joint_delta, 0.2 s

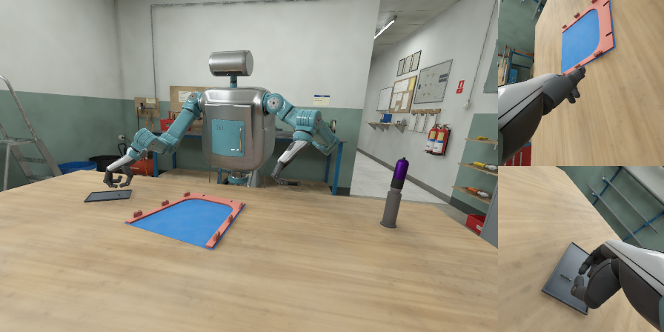R joints 48 9 -31 78 -9 -93 74, 626 -213 31, 7 5 -100, 64 -77 1, 0, tips 18 37 106, 19 57 108, 7 43 74. L joints 17 57 8 111 63 -85 -38, 463 444 125, 7 35 -93, -69 69 21, 0, tips 64 -95 80, 23 -81 105, 5 -84 111. Torso joints 249. Base. Camera 1187 598 353, -89 -40 -24, -42 91 4

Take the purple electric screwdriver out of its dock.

Rt500500500i499500499m500500500 L460516525530427502565500t500500500i500500500m500501500
